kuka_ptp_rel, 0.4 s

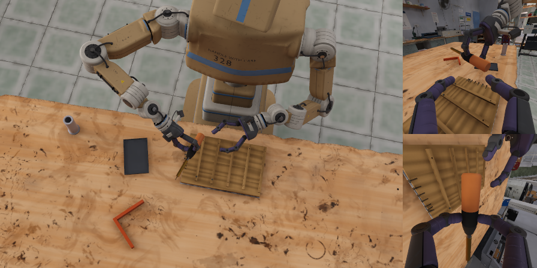R joints 97 55 -96 118 -35 2 81, 440 -118 149, 31 72 -62, 13 61 78, 23, tips 0 -20 130, 0 20 130. L joints 18 16 -30 128 -42 -35 134, 383 -30 149, 51 -84 -20, -86 -52 -1, 59, tips 0 38 146, 0 -37 147. Torso joints 391. Base. Camera 995 -35 1742, -37 -4 -93, -16 99 2

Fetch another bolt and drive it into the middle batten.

R: PTP_REL {A1 -8.59, A2 -1.99, A3 3.52, A4 -0.39, A5 9.75, A6 -5.66, A7 17.59}
R: GRIP(8.6)
L: PTP_REL {A1 1.03, A2 2.61, A3 3.58, A4 -0.60, A5 0.06, A6 4.75, A7 1.82}
L: GRIP(57.6)
L: SET_index({index_x 0.0, index_y -1.0, index_z 1.0})
